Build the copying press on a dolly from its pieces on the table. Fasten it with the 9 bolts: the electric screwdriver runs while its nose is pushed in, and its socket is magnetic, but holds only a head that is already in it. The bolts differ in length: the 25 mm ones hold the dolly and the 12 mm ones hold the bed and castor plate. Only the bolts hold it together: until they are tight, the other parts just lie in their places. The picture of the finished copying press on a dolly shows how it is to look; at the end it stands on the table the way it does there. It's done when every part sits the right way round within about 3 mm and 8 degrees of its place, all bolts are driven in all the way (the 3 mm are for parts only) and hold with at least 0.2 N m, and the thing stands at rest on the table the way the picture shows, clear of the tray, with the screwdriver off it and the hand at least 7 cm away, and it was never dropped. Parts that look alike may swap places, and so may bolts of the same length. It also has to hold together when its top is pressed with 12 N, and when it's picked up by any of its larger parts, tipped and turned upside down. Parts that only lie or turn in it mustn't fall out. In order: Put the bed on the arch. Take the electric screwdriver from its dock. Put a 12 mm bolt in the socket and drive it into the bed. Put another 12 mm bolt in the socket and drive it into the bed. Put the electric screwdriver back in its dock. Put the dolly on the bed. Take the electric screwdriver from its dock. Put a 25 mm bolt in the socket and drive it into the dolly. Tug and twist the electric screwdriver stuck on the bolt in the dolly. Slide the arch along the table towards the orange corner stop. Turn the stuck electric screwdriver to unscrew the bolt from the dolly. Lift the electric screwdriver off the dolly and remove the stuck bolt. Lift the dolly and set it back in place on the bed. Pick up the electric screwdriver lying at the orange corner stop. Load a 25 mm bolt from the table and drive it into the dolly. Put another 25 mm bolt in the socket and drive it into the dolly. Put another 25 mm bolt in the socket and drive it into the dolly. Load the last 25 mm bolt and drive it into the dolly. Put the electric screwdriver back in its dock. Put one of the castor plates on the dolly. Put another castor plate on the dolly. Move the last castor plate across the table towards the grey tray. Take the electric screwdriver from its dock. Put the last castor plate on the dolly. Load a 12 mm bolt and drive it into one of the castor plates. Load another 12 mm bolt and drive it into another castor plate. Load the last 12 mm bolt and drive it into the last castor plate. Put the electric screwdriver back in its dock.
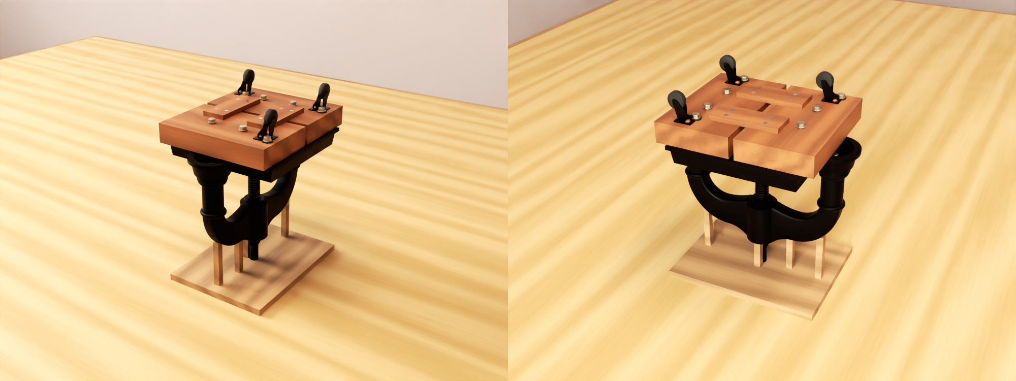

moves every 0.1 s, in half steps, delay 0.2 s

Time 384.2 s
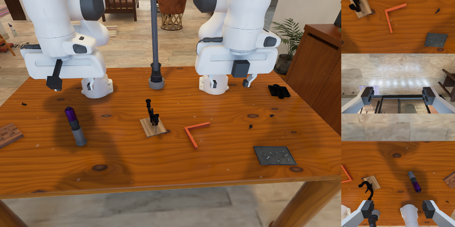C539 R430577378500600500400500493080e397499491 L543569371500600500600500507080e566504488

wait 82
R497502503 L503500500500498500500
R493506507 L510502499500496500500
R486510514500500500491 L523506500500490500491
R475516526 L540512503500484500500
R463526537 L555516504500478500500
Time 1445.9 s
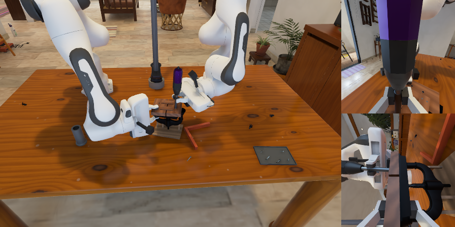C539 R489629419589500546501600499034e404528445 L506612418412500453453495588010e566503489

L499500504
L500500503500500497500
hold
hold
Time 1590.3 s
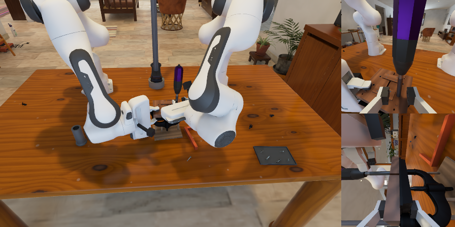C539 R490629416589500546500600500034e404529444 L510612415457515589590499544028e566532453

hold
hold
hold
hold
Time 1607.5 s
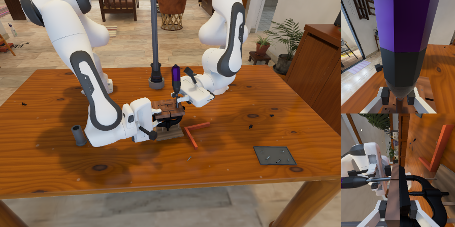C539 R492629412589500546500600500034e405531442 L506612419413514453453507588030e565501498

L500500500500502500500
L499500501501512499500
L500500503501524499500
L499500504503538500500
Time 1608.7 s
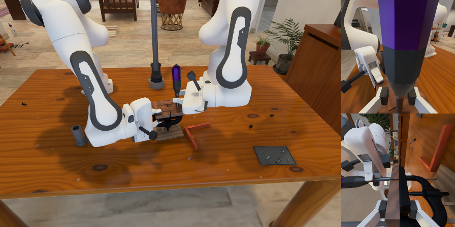C539 R492629412589500546500600500033e405531442 L506612422405515527528502596030e571509478

L500500506501554501500
L503502506503554500500
L503502503503554500500
L501500504503554500500
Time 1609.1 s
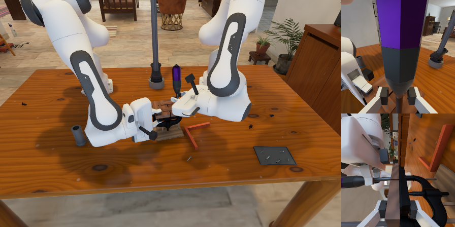C539 R492629412589500546500600500033e405531442 L507612423423515562563501578030e570516467

L500500506501552499500
L500500503501542499500
L500500503501530501500
L500500503501516501500
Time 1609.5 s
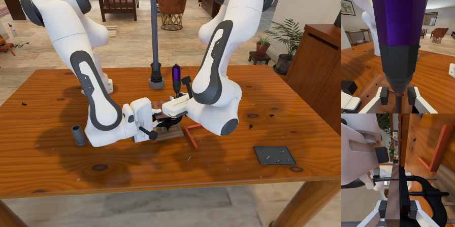C539 R492629412589500546500600500033e405531442 L507612424448515584585499553030e568523460

L497500503500506500470
L497500500500500500500
hold
hold
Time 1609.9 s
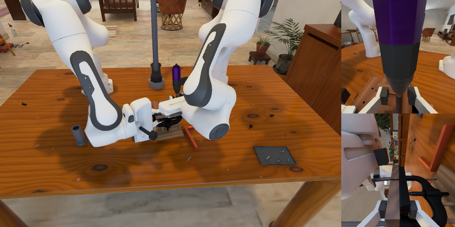C539 R492629412589500547500600500033e405531442 L507613424457515589590499543030e566527457

hold
hold
hold
L496500501500492503500
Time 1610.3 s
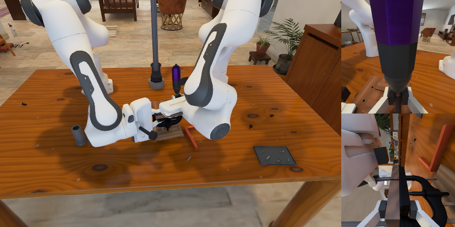C539 R492629412589500546500600500034e405531442 L508613424457515589590499544011e566527457

L494500503500482503500
L493498501500474503500
L493498501503468503500
L494498500501464504500
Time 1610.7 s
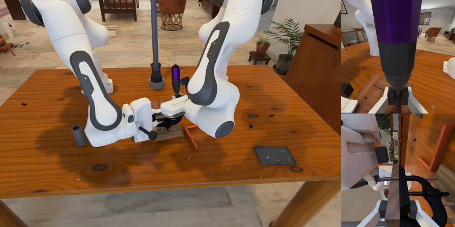C539 R492629412589500546500600500034e405531442 L508613423449516585586499552011e567525458

L494498500500464503500
L494498500500466500500
L494498500500466500500
L494498500500464503500
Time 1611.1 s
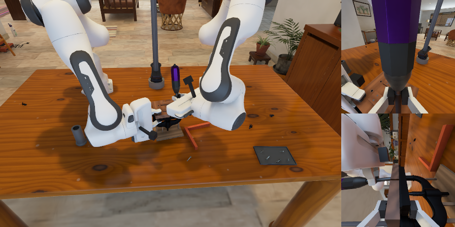C539 R492629412588500547500600500034e405531442 L507612423429515569570499572011e570519464

L494500500500464503500
L494500500501464501500
L494500500501464501500
L494500500499464501500
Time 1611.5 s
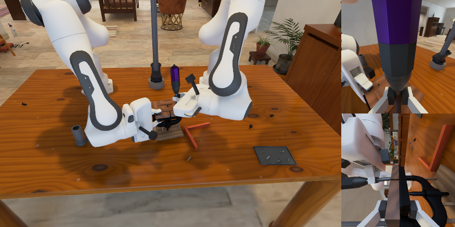C539 R492629412589500547500600500033e405531442 L507612422413515548548499588011e571513471

L496500499500466503500
L496500499501466501500
L494500500501466501500
L494500500500464500500
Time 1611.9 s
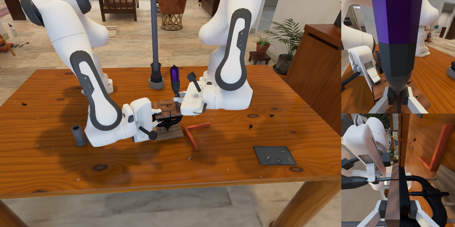C539 R492629412589500546500600500033e405531442 L506612422403515520520499598011e571508480

L494500500501464501500
L494500500501466501500
L494500500500466503500
L494498500500466503500
